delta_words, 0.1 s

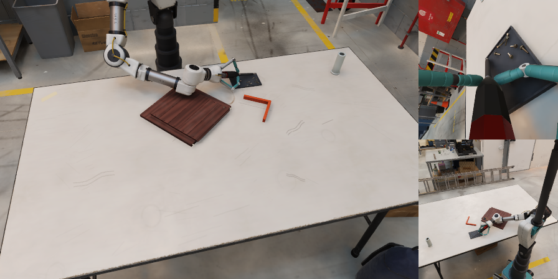R 171 994 1301, 83 33 45, -30 94 -15, 17, tips 0 -14 166, 14 8 166, -13 8 165. Base. Camera 1783, 1 76 66, 100 -1 0

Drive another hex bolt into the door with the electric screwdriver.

R right 4 down 4 away 4 tipright 1 close 15t500509495i485494490m517493488 B500500500
